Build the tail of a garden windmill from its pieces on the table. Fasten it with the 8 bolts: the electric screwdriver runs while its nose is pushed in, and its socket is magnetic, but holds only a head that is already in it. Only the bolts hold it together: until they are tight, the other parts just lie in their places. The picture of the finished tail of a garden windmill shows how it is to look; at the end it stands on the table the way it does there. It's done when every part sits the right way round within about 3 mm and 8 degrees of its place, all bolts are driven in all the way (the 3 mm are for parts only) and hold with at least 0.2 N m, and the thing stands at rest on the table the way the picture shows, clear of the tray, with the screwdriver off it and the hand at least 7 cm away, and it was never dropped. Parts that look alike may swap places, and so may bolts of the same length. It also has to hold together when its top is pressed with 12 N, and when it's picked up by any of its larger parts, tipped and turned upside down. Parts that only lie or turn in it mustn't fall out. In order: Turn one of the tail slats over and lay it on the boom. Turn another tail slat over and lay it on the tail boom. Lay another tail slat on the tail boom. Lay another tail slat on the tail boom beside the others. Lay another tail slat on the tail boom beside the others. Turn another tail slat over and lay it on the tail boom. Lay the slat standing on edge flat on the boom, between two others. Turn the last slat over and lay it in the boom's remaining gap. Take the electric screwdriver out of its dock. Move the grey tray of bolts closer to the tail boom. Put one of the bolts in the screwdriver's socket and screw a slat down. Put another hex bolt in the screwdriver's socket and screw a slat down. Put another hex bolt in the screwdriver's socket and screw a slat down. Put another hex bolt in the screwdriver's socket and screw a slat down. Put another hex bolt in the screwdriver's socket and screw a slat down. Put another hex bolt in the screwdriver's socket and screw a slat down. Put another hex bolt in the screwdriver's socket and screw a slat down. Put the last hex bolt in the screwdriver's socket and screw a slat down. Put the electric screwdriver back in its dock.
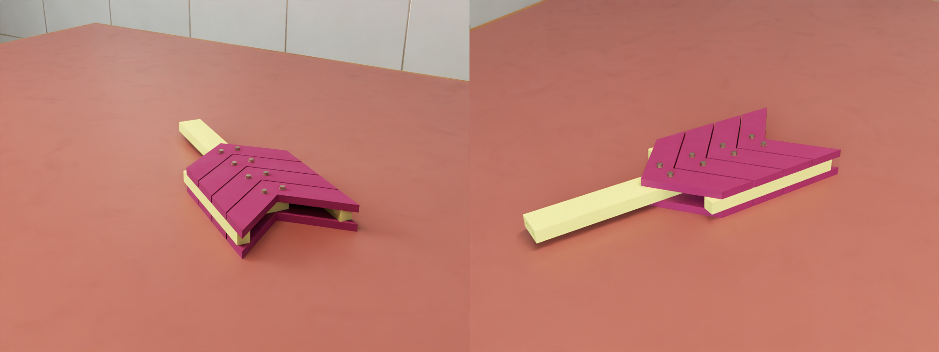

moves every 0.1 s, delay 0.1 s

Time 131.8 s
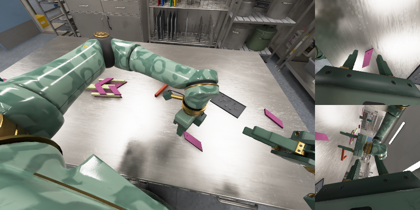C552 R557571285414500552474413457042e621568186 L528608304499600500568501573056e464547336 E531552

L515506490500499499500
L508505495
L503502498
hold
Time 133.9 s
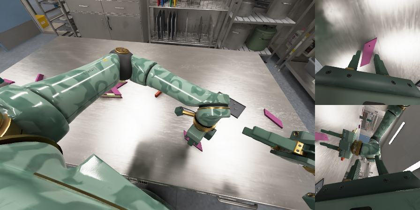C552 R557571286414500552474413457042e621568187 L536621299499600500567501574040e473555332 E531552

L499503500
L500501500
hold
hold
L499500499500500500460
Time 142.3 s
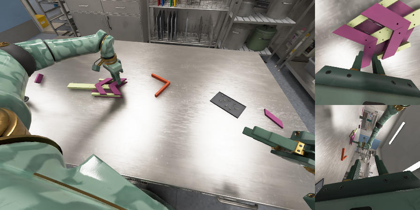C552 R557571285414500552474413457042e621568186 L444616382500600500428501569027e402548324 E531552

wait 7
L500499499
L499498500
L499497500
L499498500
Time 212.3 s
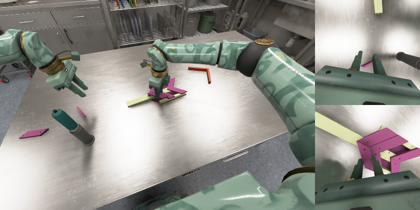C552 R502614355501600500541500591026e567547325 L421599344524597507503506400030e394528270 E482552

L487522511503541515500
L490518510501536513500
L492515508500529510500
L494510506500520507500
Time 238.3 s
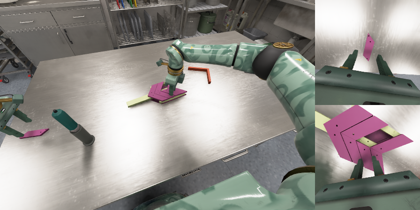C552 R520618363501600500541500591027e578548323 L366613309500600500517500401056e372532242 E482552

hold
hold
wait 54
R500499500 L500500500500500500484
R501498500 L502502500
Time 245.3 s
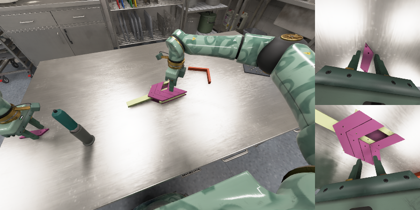C552 R520609363501600500541499591034e579543323 L371624309500600500517500401040e373537244 E482552

L501499500500500500460
hold
hold
hold
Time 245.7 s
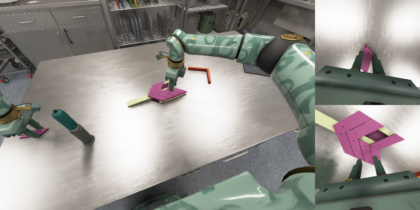C552 R520609363501600500541499591034e579543323 L371624309500600500517500401027e373537244 E482552

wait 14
R499497498500500502512 L500497499
R497494495499502504500 L500493500
R494487490496505508500 L501487500
R489477484494508514500 L501481500500500499500
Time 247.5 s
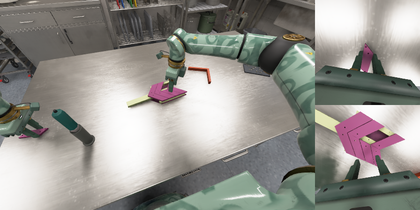C552 R519608362498600499542501591046e580543323 L371623309500600500517500401027e373537244 E482552

R484469480492510518500 L505475501500499498500
R481465477490511521500 L512469502501497496500
R480462475488512523500 L519466505502496493500
R479459473486513524500 L526465508503494491500
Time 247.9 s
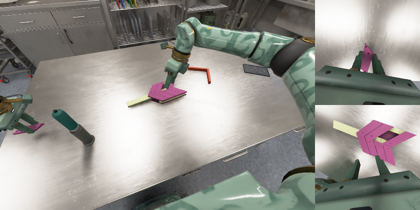C552 R512596354473596490552523582046e588544320 L374613310503600501519501402027e372532242 E482552

R480459473484512523500 L531466509503493489500
R481460474484511522500 L534465511503492487500
R481458474483510522500 L535464511502492487500
R480455473481509522500 L535465509502493487500
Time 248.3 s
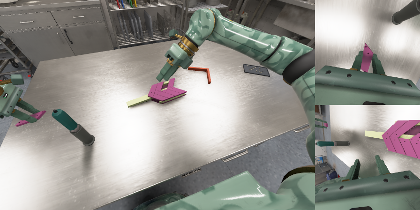C552 R503578343440577480552557564046e597549315 L387597314519598507530501405027e372528240 E482552

R480454474480509522500 L536465508502492486500
R482457476481507522500 L536464507501491486500
R483456476480506522500 L538464508501490485500
R483454475479505522500 L537466508500490484500
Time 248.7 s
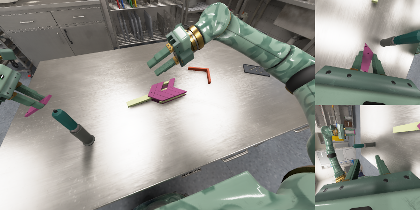C552 R495559332416546472535586537046e601555312 L403582318537592513541496409027e372526240 E482552

R482455475480504520500 L537467507499490483500
R482463479483502517500 L538467507498490483500
R482473483487501514500 L539466507497490482500
R482482487491501509500 L540465507496490480500
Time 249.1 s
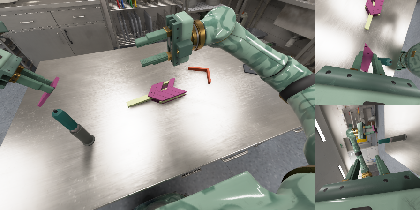C552 R487540322406512469509599509046e600561310 L419567321556581518553483417027e373525241 E482552

R485490491494500505500 L539465505494489479500e502500504
R490496495 L536467503493489480500
R495499497 L537465502492489479500
R498500498 L538464501489489476500
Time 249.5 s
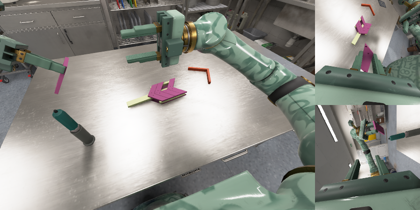C552 R481536318405501469501600500046e595565312 L436552324574564523557459429027e374526243 E482552

L537465499486489475500
L537468498483489474500
L536476496480490472500e500509503
L534484495476490470500
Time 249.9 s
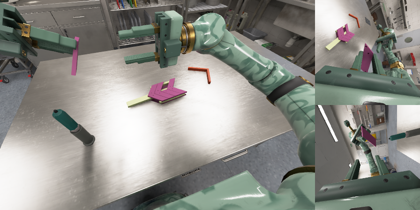C552 R480536318405501469501600500046e595565312 L453537324589539525546426451027e374528246 E482552

L530494494475491471500
L526503494476493475500
L519508495480495480500
L513507496487497486500
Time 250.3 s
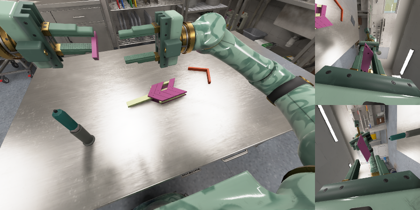C552 R480536318405501469501600500046e595565312 L467533322595510529514402488027e374535246 E482552

L507505497492499492500
L503502499
hold
hold
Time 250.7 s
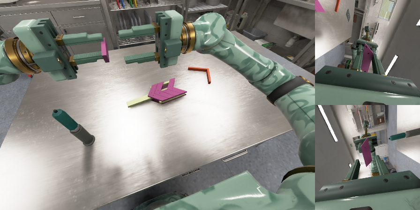C552 R480536318405501469501600500046e595565312 L470535321595501530500400502027e374541247 E482552

hold
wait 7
R500499499500500500492
R498499499
R496499498
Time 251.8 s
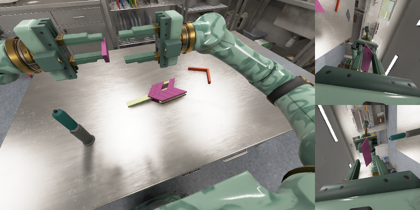C552 R480536318405501469501600500037e595565312 L470535321595501530501400502027e374541247 E482552

R493499496499501500500
R491499495499502500500
R490499495
R489500495499501500500
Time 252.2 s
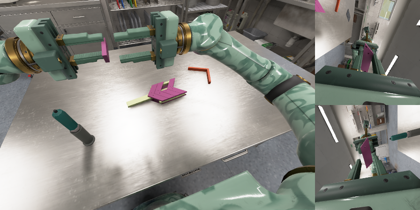C552 R477535317405500470501600499038e593564313 L470535321595501530501400502027e374541247 E482552

R490500495499501500500
R493500497
R495499498
R497499498
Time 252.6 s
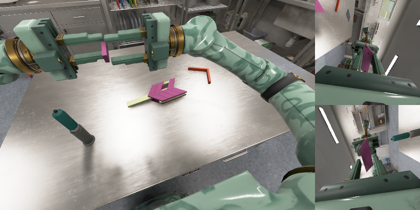C552 R473536315404500471501600498038e590564315 L470535321595501530501400502027e374541247 E482552

hold
R500500499
R500500499500500500462
hold
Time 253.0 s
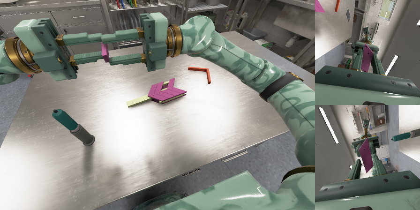C552 R472536315404500471501600498038e590564315 L470535321595501530501400502027e374541247 E482552

hold
hold
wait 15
L500499499500500500515
hold
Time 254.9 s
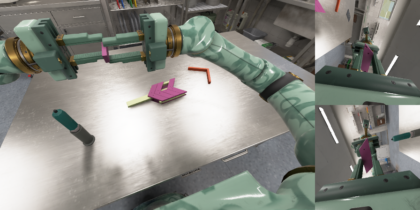C552 R472536315404500471501600498026e590564315 L470536321595501530501400502027e374541247 E482552

hold
hold
R501499500
L498499498
R502500500 L494499497
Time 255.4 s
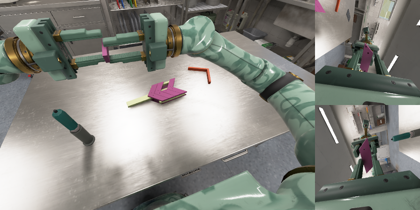C552 R472536315404500471501600498026e590564315 L470535321595501530501400502042e374541247 E482552

R505502502503500499500 L489500496
R508505505507500498500 L483500494
R511511511514499497500 L475499492
R513519516522497495500 L470499491
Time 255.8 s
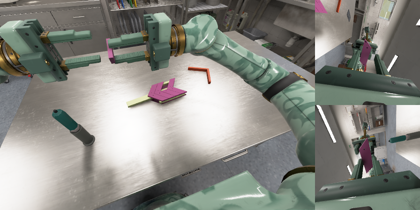C552 R475538317404504471503600506026e591563314 L464535318595501530501400502042e372541243 E482552

R513528521531495492500 L470499491
R513535525537493490500 L475499491
R514537528539490490500 L482500493
R515537529540486489500 L488501495
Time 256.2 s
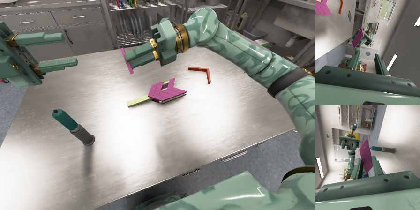C552 R481551327409530471511584553026e593560315 L452535315595501530501400502042e369541234 E482552

R516537529540483488500
R516536529537481488500 L499499499
R515534527534479488500
R515533525532477488500
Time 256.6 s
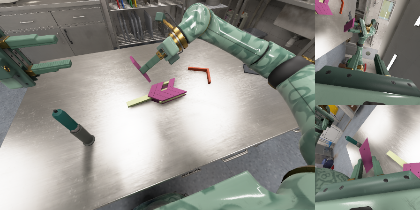C552 R488567340424560475501540592026e590553318 L449535314595501530501400502042e368542232 E482552

R516534526531474488500
R518535528530472487500
R518535530528469485500
R518535530525467484500
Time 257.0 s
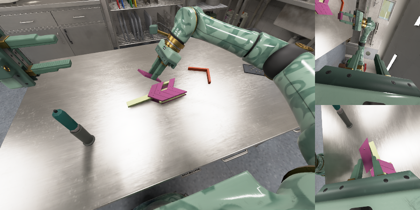C552 R495583352448583482465499594026e585547321 L450535314595501530501400502042e368541232 E482552

R518534529522466484500
R519533530520464484500
R519532530517464483500
R517532529513467483500
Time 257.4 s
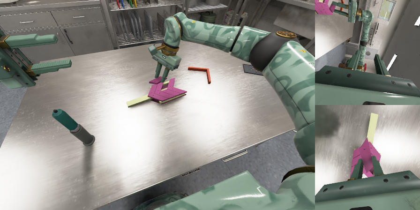C552 R504598365478597490421488560026e574542325 L450535314595501530501400502042e368541232 E482552

R514529526509473486500
R511523521506481490500
R510521517504489494500
R507518513502495498500
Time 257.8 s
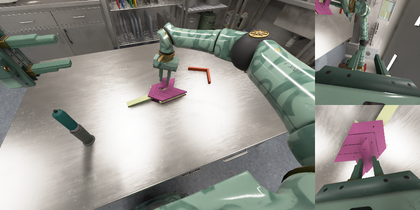C552 R510610376499600497404500527026e561542326 L450535314595501530501400502042e368541232 E482552

R504513508501498500500
R502507505
R501503502
hold
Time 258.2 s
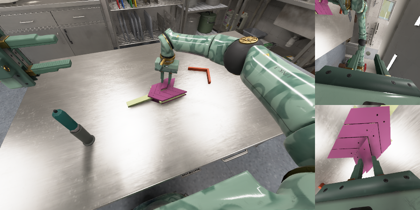C552 R512615380500600498403500524026e557545326 L450535314595501530501400502042e368541232 E482552

hold
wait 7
R500501500
R500502501500501500500
R500503501
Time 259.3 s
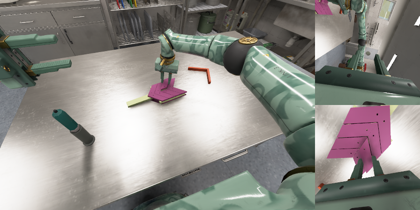C552 R512616380500600499403500524026e557546326 L450535314595501530501400502042e368542232 E482552

R500504500
R500503499
R500502499
R500502498
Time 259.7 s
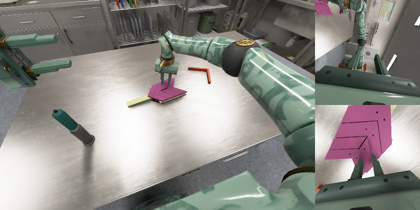C552 R512617380500600499403500525026e556547326 L450535314595501530501400502042e368541232 E482552

hold
R500500499
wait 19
R500500500500500500514
R500500500500500500507
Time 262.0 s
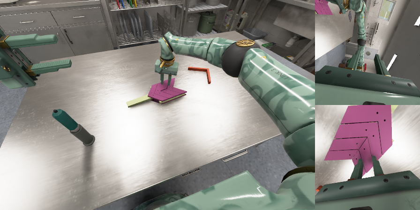C552 R512618380500600499403500525026e557547326 L450535314595501530501400502042e368541232 E482552

R500500499
hold
hold
hold
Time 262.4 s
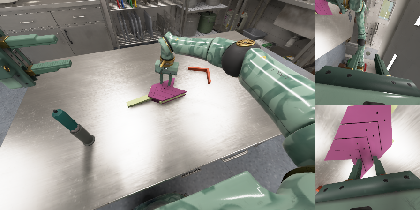C552 R512618380500600499403500525033e557547326 L450535314595501530501400502042e368541232 E482552

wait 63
R500499499 L500501499501500502518
R500496499 L499504499502500506500
R501493499 L499507498503501512500
R501489499 L499512497505502519500
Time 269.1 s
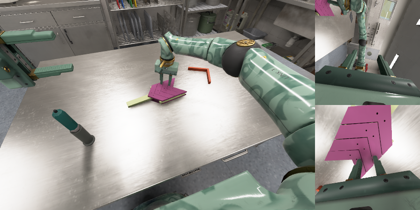C552 R512618380500600499403500525033e557547326 L449536314595505530505400501060e368541231 E482552

R501486500 L498516497507504526500
R500486500 L495520497509506532500e504471506
R500488499 L493522497509508535500
R500491499 L493523496508510537500
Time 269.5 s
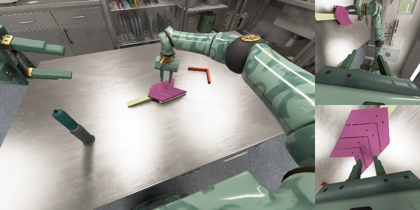C552 R512613380500600499403500525033e558544326 L448544313589537527541409489060e369532233 E482552

R501495500 L493523496506512536500
L493521496504514534500
L492519495503515533500
L491519494501518534500e521467521
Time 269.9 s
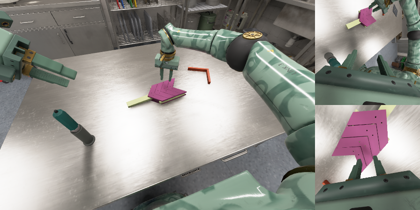C552 R512610380500600499403500525033e558543326 L444554312563576519577444469060e373520240 E482552

L491518493499519533500
L490517494497519531500
L487515492496518528500
L483511488496514522500
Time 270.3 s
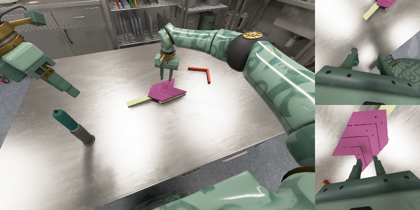C552 R512610380500600499403500525033e558543326 L439562310523597507583484446060e383507249 E482552

L480507485496510514500
L480504484497505507500
L484501486499502503500
L488500490
